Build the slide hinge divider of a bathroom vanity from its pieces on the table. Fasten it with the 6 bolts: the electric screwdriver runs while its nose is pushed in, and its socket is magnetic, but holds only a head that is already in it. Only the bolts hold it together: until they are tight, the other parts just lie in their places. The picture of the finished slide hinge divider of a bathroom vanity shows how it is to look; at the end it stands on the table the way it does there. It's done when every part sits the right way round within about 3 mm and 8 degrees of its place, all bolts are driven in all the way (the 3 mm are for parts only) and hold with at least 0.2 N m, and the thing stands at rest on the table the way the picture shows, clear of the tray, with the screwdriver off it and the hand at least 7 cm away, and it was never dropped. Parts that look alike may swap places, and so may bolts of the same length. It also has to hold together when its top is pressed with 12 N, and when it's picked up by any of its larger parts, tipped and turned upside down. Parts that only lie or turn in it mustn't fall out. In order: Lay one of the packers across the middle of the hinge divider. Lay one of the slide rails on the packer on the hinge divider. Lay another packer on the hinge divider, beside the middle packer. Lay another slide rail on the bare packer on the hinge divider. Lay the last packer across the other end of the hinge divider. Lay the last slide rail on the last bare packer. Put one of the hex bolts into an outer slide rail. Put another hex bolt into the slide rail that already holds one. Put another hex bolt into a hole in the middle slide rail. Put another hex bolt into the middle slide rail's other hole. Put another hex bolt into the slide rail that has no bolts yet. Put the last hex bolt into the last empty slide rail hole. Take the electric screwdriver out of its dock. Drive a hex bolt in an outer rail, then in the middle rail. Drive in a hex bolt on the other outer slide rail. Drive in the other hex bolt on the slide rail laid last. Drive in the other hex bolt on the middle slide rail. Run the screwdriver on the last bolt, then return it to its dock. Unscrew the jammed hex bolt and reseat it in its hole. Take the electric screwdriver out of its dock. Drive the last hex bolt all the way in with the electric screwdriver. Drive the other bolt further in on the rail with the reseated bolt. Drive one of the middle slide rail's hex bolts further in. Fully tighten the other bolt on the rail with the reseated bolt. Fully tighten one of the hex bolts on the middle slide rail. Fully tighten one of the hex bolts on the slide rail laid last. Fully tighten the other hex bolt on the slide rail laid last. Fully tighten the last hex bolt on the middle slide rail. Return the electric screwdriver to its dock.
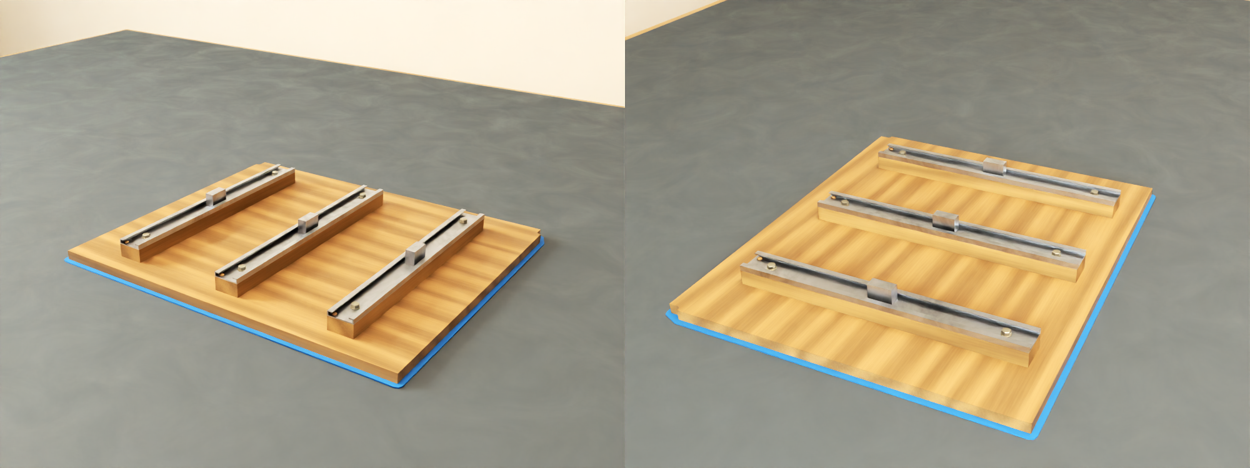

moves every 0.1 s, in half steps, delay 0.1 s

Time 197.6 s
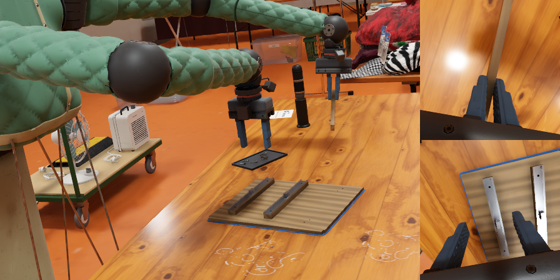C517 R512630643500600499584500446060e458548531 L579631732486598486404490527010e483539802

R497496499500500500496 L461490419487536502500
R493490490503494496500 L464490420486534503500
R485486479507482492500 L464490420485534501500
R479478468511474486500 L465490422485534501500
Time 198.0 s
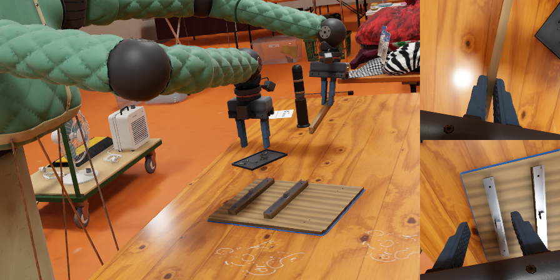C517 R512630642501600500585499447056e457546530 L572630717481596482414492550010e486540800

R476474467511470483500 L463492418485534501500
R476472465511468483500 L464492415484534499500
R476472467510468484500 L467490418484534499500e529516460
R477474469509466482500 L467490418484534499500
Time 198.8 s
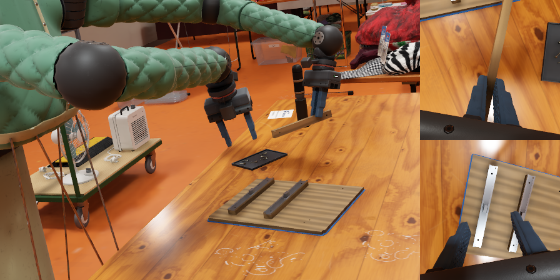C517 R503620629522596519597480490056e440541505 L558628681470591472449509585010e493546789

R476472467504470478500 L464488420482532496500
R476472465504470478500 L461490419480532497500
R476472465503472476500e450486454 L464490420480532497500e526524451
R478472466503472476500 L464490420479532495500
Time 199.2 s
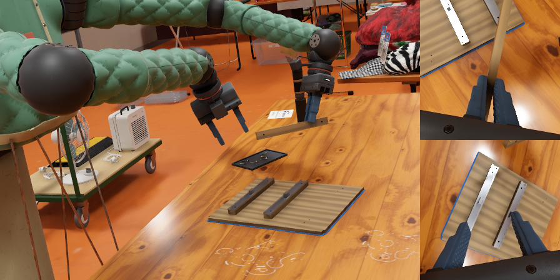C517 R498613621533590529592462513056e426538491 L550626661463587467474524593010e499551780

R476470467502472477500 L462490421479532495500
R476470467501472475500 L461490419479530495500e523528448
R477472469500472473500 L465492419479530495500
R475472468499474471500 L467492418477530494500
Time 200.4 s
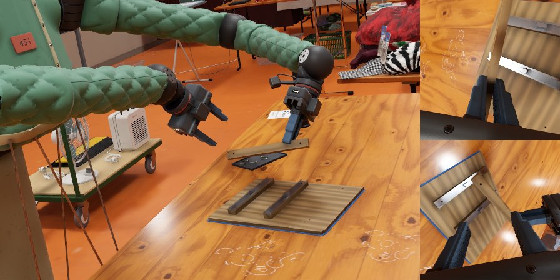C517 R492606607553570547552429547056e400537475 L530622611450575457536563569010e508565752

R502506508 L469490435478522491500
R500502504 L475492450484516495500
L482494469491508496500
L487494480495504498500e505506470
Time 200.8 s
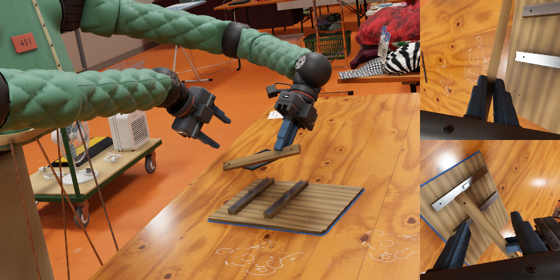C517 R493607608553570548552429547056e402539476 L524621596447571454549570551010e510571742

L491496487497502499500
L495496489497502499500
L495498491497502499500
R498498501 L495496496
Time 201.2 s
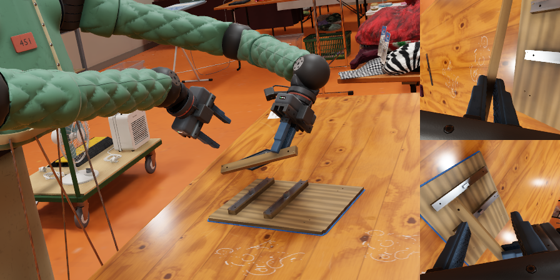C517 R493607608553570547552429547056e402539476 L522621592446570454552571548010e510571739

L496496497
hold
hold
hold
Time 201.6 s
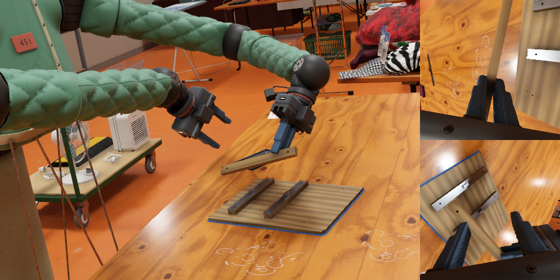C517 R493608608553570547552429547056e402539476 L522621591446570453552571547010e510571739

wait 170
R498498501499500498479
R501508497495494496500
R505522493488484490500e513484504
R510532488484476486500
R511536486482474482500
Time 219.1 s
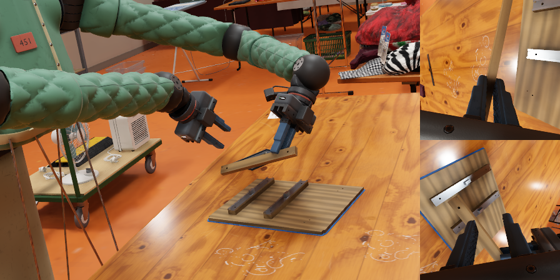C517 R495611607553570548544429555035e403538476 L522620592446570453552571547010e510571739

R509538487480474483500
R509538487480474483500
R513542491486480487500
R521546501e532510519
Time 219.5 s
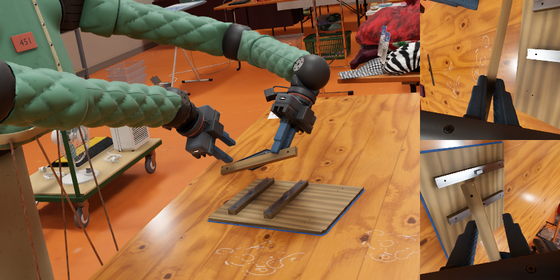C517 R498621604552570548522434572035e405536477 L522621591446570453552571547010e510571739

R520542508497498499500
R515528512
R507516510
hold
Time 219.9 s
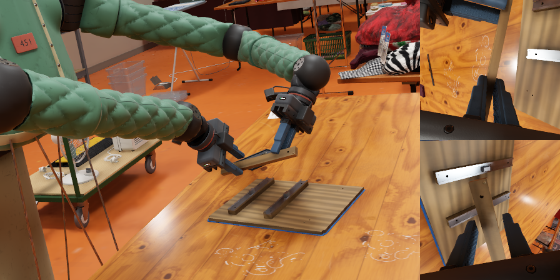C517 R502628605552571548521435573035e409539480 L522621591446570453552571547010e510572739

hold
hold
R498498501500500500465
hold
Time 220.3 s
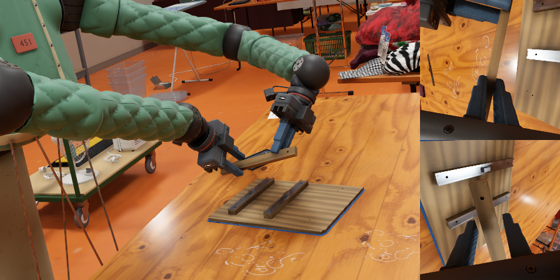C517 R502628605552571548522435573035e410540480 L522621592446570453552571547010e510572739

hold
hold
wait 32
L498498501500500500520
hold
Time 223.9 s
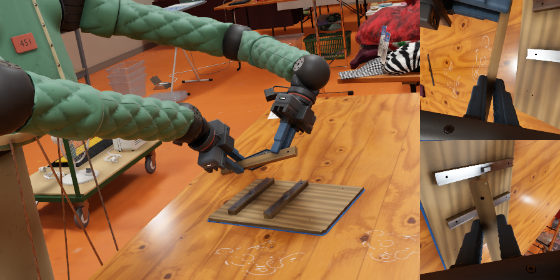C517 R502628605552571548522435573020e410540480 L522621592446570453552571547010e510572739

hold
hold
L499494503
L506484508
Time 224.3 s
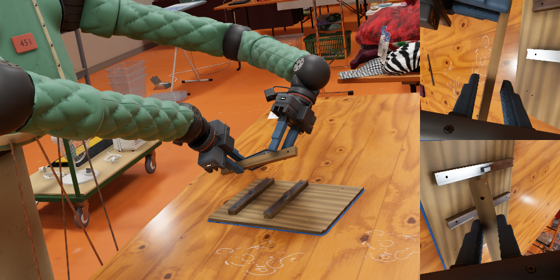C517 R502628605552571548522435573020e410540480 L522621592446570453552571547030e510572739

L515472517
L527458527
L533450535e506474508
L533450535
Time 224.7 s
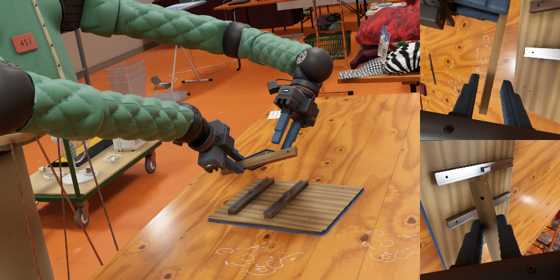C517 R502628605552571548522435573020e410540480 L525616595446570453552571547030e510569741

R501498502501502502500 L528458533502500499540
R515502503503510510500 L514478540505500497540
R530504505505516518500 L500500554509498495540
R536506509506522524500 L494516572514494493540e490484546
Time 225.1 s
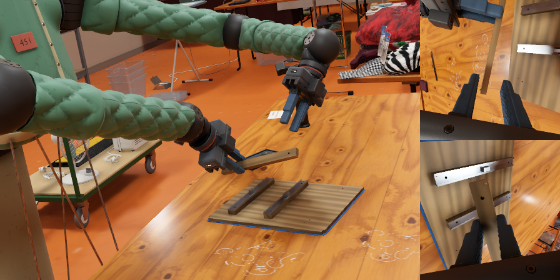C517 R503629606551572547526435571020e411539481 L531608603447571455552570549034e511564746

R532506510504524525500 L495522588518492491540
R530506511504526525500 L495522599519490488526
R532504510504526525500 L491524601520490487500e479476565
R532504510504528525500 L492524603522490486500
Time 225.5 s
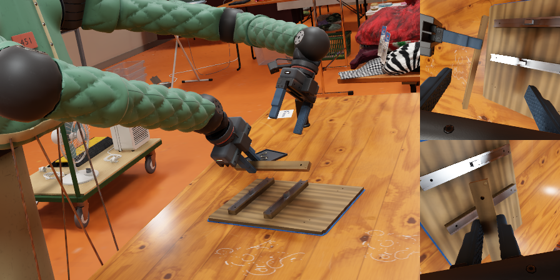C517 R511631607545579542549439563020e420537487 L531613620454580460554560559100e507559761

R533504508503528523500 L492522598520490487500
R532504506502528521500 L492524598520490487500
R533502508502530521500 L492526603520490487500e469478558
R531504509502530521500 L491524601520488487500
